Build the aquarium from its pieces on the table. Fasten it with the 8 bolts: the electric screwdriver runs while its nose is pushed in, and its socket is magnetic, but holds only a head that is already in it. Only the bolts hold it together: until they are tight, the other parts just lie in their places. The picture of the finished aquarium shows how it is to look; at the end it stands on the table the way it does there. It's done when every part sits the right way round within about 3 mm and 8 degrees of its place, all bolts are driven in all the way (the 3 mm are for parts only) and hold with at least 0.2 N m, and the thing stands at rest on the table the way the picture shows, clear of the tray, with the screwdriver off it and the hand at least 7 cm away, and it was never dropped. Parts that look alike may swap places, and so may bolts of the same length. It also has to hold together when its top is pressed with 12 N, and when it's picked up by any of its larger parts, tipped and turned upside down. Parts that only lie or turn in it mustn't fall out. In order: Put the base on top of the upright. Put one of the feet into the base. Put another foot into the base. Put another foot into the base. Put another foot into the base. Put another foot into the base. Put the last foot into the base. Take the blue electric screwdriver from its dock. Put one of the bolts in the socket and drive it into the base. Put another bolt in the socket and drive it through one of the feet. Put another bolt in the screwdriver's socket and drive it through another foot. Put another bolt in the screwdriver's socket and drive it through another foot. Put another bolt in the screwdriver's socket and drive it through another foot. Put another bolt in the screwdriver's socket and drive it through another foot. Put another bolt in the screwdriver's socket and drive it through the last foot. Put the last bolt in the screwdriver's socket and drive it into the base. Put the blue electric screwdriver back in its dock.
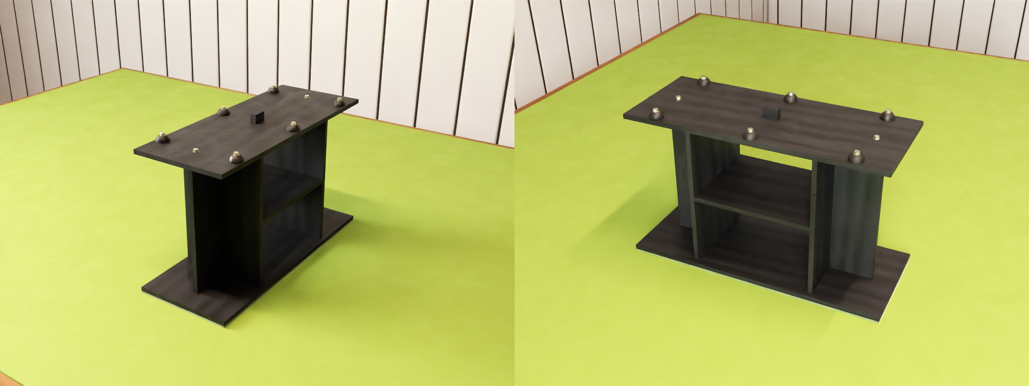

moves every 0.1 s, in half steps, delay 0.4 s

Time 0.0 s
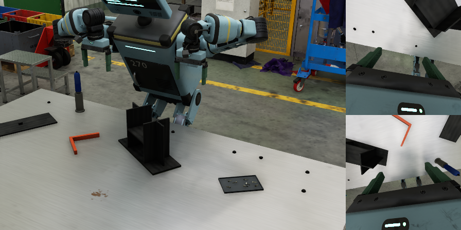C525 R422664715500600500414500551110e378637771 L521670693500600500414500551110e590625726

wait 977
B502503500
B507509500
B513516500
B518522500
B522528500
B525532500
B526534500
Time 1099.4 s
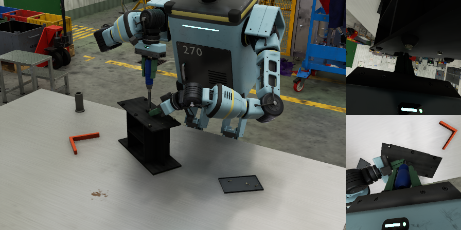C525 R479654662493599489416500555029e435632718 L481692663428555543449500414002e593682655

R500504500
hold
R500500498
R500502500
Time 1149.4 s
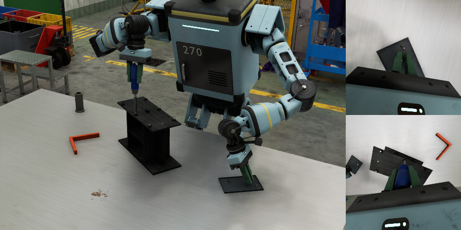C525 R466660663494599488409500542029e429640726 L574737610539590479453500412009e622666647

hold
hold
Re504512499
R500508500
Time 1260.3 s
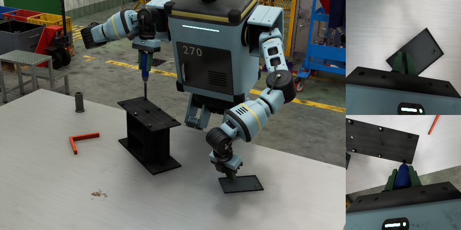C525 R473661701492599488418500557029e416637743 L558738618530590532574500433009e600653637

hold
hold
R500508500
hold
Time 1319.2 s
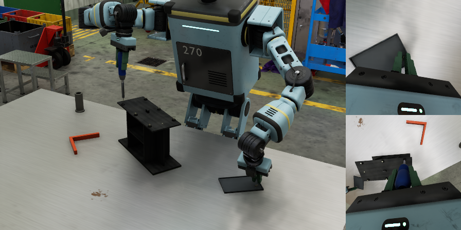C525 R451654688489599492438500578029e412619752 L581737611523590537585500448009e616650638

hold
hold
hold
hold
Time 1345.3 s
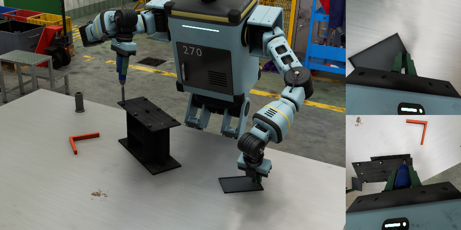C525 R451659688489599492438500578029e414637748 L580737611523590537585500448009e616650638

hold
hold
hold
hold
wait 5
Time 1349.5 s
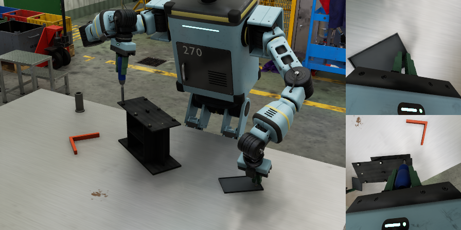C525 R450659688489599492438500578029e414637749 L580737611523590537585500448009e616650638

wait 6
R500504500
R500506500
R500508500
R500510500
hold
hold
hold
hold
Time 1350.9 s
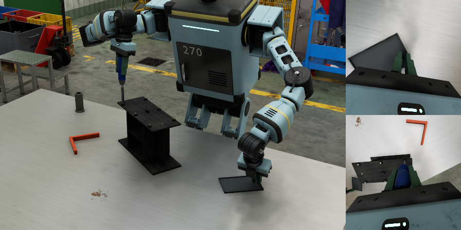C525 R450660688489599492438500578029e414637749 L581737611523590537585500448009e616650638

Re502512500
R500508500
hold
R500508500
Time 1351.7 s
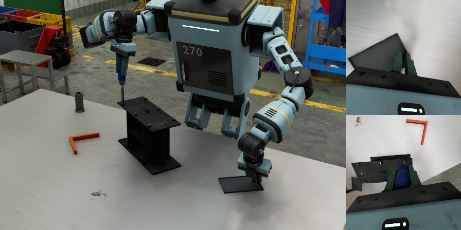C525 R450660688489599491438500578029e414638748 L581737611523590537585500448009e616650638

hold
R500508500
R500510500
hold
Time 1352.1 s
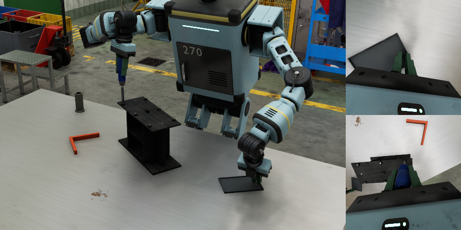C525 R450660688489599491438500578029e414638749 L581737611523590537585500448009e616650638

hold
hold
R500510500
hold
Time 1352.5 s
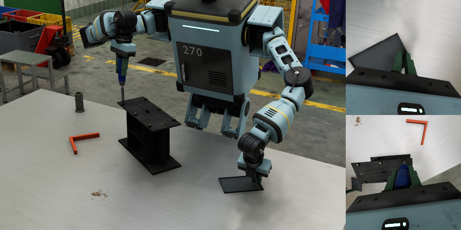C525 R450661688489599491438500578029e414639749 L581737611523590537585500448009e616650638

hold
hold
hold
R500510500
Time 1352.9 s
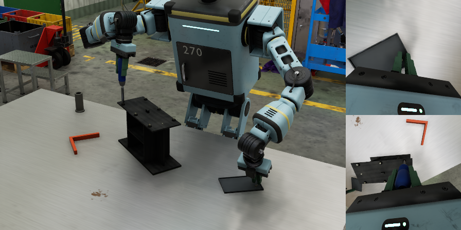C525 R450661688489599491438500578029e414639749 L581737611523590537585500448009e616650638

hold
hold
hold
hold
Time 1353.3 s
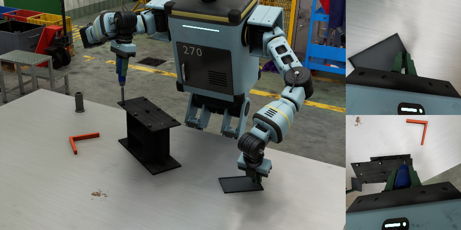C525 R450661688489599491438500578029e414639749 L581737611523590537585500448009e616650638

R500510500
hold
hold
hold
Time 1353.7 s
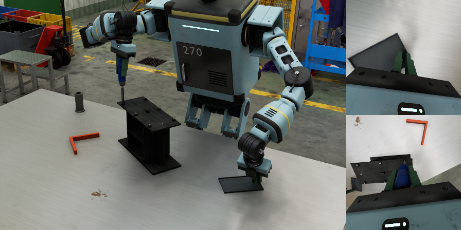C525 R450661688489599491438500578029e414639749 L581737611523590537585500448009e616650638

R500510500
hold
hold
hold
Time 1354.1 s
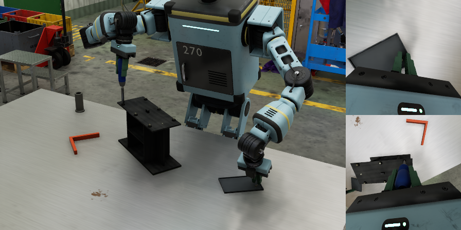C525 R450661688489599491438500578029e414639749 L581737611523590537585500448009e616650638

R500510500
hold
hold
hold
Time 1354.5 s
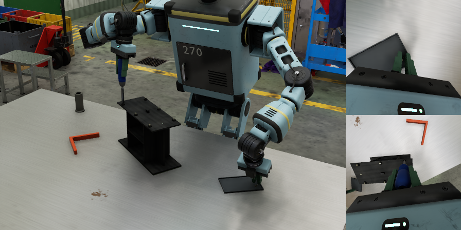C525 R450661688489599491438500578029e414639749 L581737611523590537585500448009e616650638

hold
R500510500
hold
hold
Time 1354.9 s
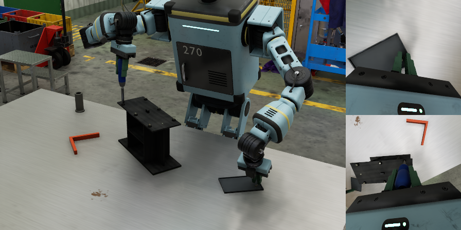C525 R450661688489599491437500578029e414639749 L581737611523590537585500448009e616650638

hold
hold
hold
hold
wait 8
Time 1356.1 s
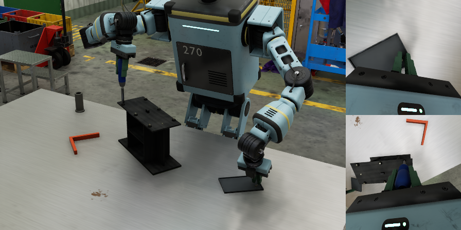C525 R450662688489599491438500578029e414639749 L581737611523590537585500448009e616650638

hold
hold
hold
hold
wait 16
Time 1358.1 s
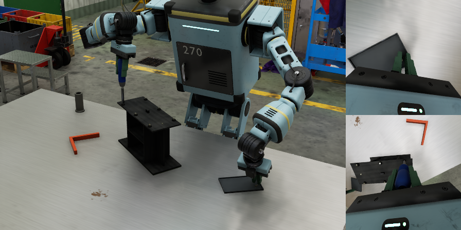C525 R450662688489599491438500578029e414639749 L581737611523590537585500448009e616650638

hold
hold
hold
hold
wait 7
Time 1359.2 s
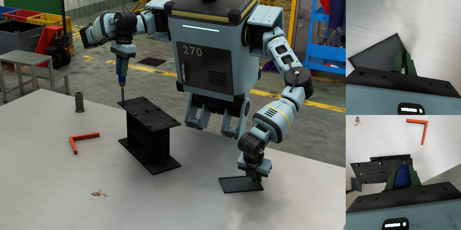C525 R450662688489599491438500578029e414639749 L581737611523590537585500448009e616650638

hold
hold
hold
hold
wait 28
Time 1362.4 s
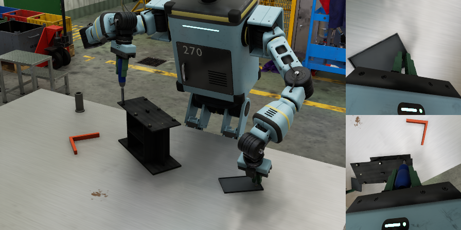C525 R450662688489599491438500578029e414639749 L581737611523590537585500448009e616650638

hold
hold
hold
hold
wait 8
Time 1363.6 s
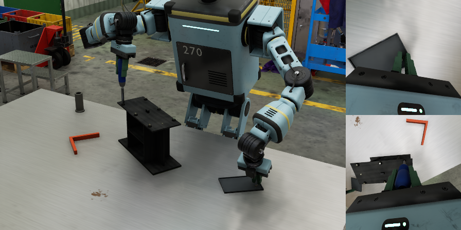C525 R450662688489599491438500578029e414639749 L581737611523590537585500448009e616650638

hold
hold
hold
hold
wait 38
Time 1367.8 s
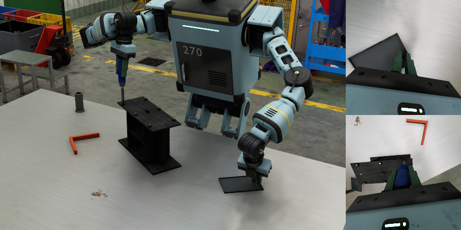C525 R450662688489599491438500578029e414639749 L581737611523590537585500448009e616650638

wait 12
L500502500
L500504500
L500506500
L500506500
L500506500
L500506500
hold
L500504498
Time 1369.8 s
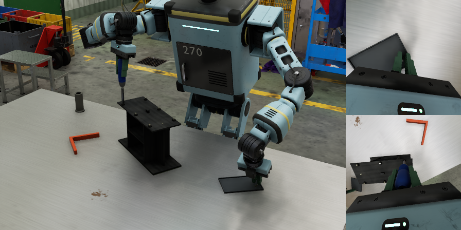C525 R450662688489599491438500578029e414639749 L581738611523590537585500448009e615651638

L500506498
L500506500
L500506500
L500506500
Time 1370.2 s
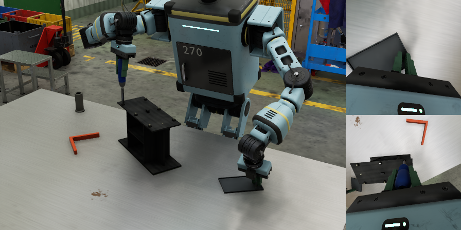C525 R450662688489599491438500578029e414639749 L581739611523590537585500448009e615651638

L500500500
hold
hold
hold
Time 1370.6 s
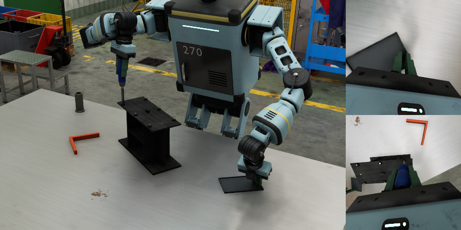C525 R450662688489599491438500578029e414639749 L581740611523590537585500448009e615652639

hold
hold
L500500498500500500497
hold
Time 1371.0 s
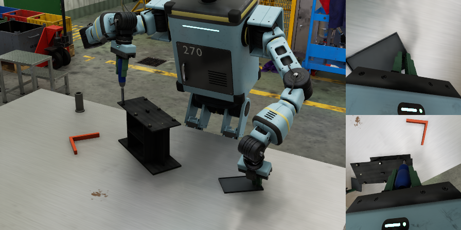C525 R450662688489599491438500578029e414639749 L581740611523590537585500448009e615652639

hold
L498502500500500500497
R500510500
hold
hold
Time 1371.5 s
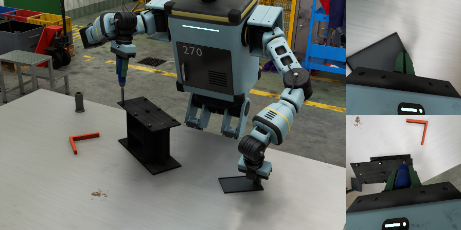C525 R450662688489599491438500578029e414639749 L581740611523590537585500448003e615652639

hold
L500502500500500500504
hold
hold
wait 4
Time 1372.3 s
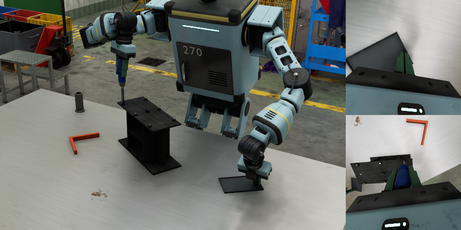C525 R450662688489599491438500578029e414639749 L581740611523590537585500448002e615652639

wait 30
L500500500
L500484500
L500462500
L487438505496504503500
L471424516491512506500
L451424528484520511500
L435436542479526516500e531462502
R500512500 L425448546478528521500
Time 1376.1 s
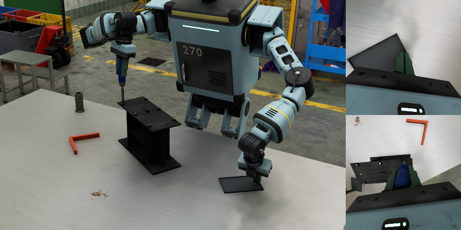C525 R450662688489599491438500578029e414639749 L581736611523590537585500447002e617650638

L420448547476528523500
L420448547478528525500
L420446547479530527500
L418446549481530526500e493482495
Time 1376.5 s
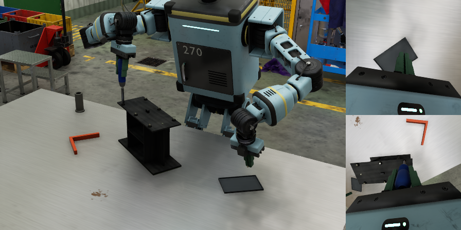C525 R450662688489599491438500578029e414639749 L571721617519595523577500436002e624642638

L418446551483530526500
L418446551485530527500
L416448551485530529500
L415450554488530531500
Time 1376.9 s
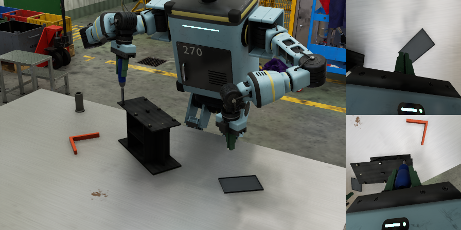C525 R450662688489599491438500578029e414639749 L552708628502600501559500419002e625637638

R500510500 L414456558490530533500e470496492
L412468560490530533500
L409478563490530533500
L407484566495530534500
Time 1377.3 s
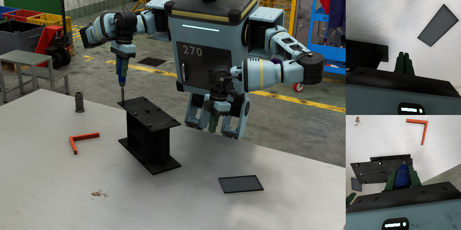C525 R450662688489599491438500578029e414639749 L536697638483598491542499409002e622635637

L407486566496530533500
L407488566498530533500
L407488566499530535500
L409486565501528535500
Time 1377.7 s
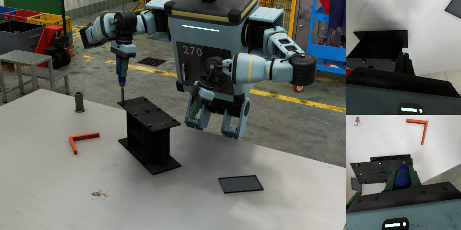C525 R450662688489599491438500578029e414639749 L515689653455589491518499402002e612638635

L409484567503528534500
L407490567504528532500
L409500565506526529500
L424512550506520521500
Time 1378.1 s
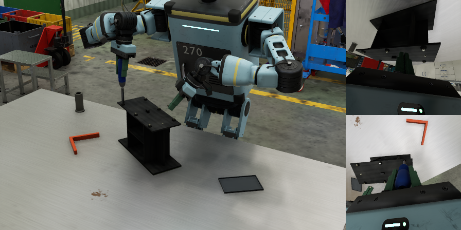C525 R450662688489599491438500578029e414639749 L497687666436577501498500400002e603643635

L448524527
L467526511501502504500
L478522504
L488514500
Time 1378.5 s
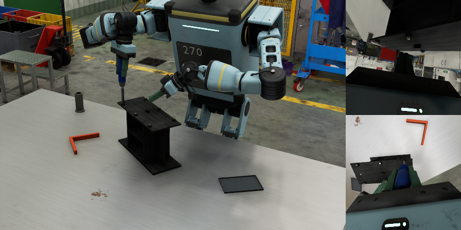C525 R450662688489599491438500578029e414639749 L477684681422560518478500403002e589651637

L492510500
L496506499
L498504498
L498502498
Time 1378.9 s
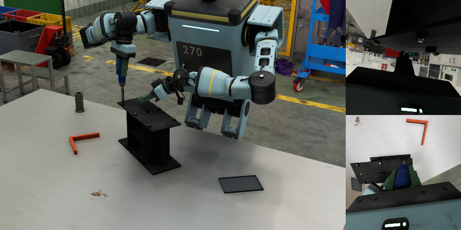C525 R450662688489599491438500578029e414639749 L469689685420556522473500404002e582655640

L498502500
hold
hold
hold
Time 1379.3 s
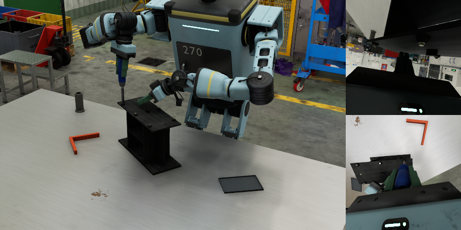C525 R450662688489599491438500578029e414639749 L468690685420556522474500404002e582656640

hold
L500506498
L500512498
L500516498
L497514496
L499512496
hold
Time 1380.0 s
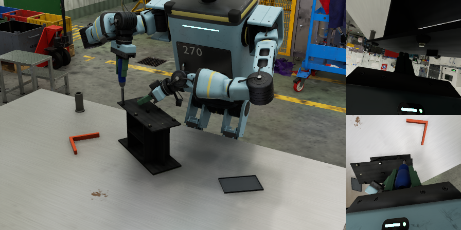C525 R450662688489599491438500578029e414639749 L468691685420556522474500404002e582657640

hold
hold
Le493484495
L500514498
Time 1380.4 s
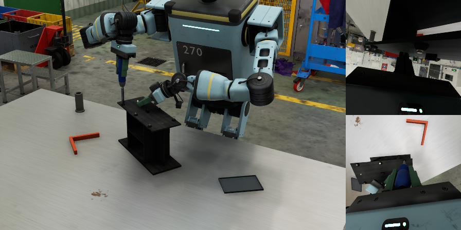C525 R450662688489599491438500578029e414639749 L468692685419555522473500404002e582657641

hold
L499512496
hold
hold
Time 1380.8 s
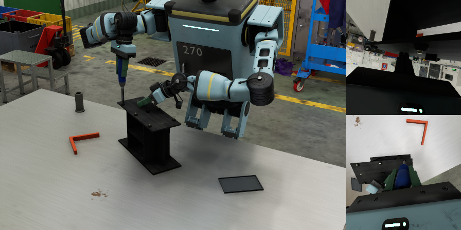C525 R450662688489599491438500578029e414639749 L468692685419555522473500404002e582656640

hold
hold
hold
hold
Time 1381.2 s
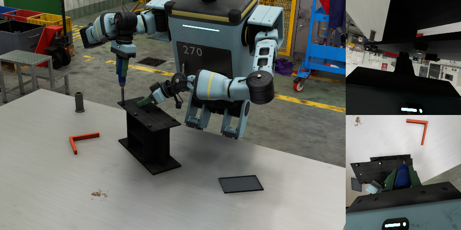C525 R450662688489599491438500578029e414639749 L468692685419555522473500404002e581655640

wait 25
R500500498e498492500
R500486498e494474501
R505468497502496498500e496452499
R515448493502492498500e498434492 L500510498
R535450489500486500500e505430483
R552472485500480500500e511440473 L500512498
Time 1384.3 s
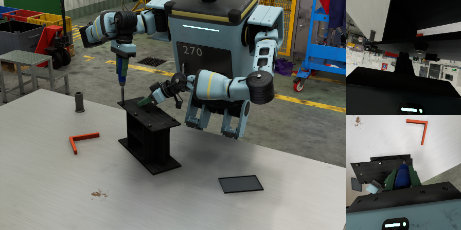C525 R450661688489599491438500578029e414638749 L468692685419555522473500404002e581655640

R556486485500476500500e515450473
R552492485500478500500e517458474
R536498489500484500500e513472483
R519508492e507484493
